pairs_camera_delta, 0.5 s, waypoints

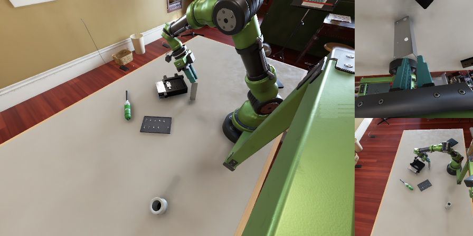R 80 -195 624, 50 67 54, 41 -74 54, 16. Camera 537, 0 -59 -81

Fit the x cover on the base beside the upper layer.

position x=+0 y=+0 z=+3 rotation rx=+0.0 ry=-7.8 rz=-11.1
